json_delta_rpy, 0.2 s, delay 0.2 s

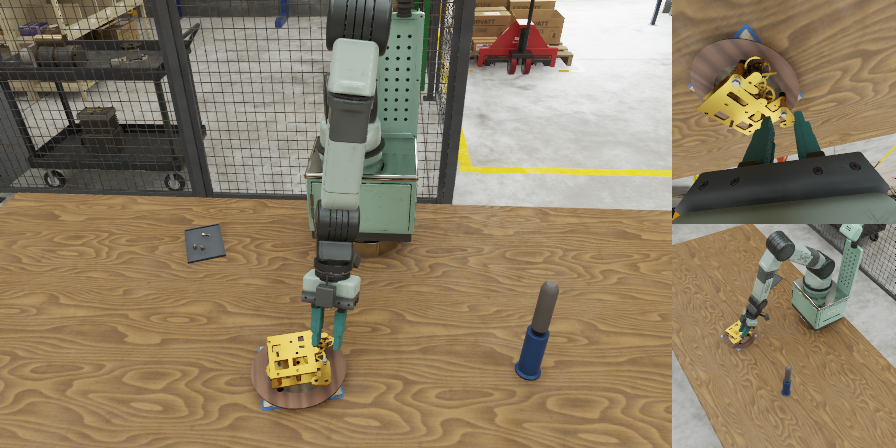R 461 -40 98, 39 -7 -92, 17 98 0, 30. Camera 1105 63 806, -82 -10 -57, -10 99 -3

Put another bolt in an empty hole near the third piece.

{"arm": {"position": {"x": -3.1, "y": -1.4, "z": 8.0}, "rotation": {"roll": -0.2, "pitch": 0.4, "yaw": -0.2}}}
